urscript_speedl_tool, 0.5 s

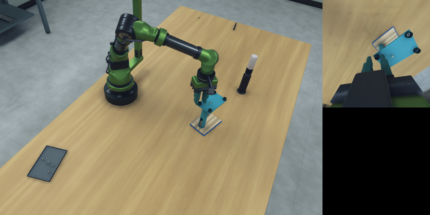R 202 795 781, 0 100 -1, 96 1 27, 26. Camera 1724, 3 74 68, 100 -4 0

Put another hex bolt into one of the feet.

speedl(in_tool([-0.023, -0.082, -0.020, -0.01, 0.22, 0.51]), a=5)
rq_move(187)
